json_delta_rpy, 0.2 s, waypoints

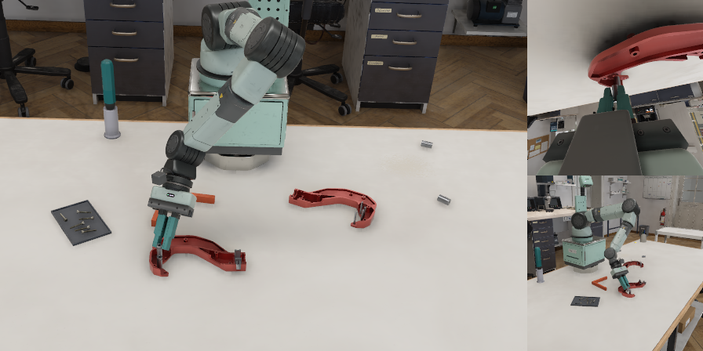R 472 -170 51, 68 -21 -71, 30 95 0, 11. Camera 1730 -39 1091, -83 6 -56, 4 100 5

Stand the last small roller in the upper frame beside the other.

{"arm": {"position": {"x": 1.3, "y": 0.5, "z": -6.0}, "grip": 0.09}}
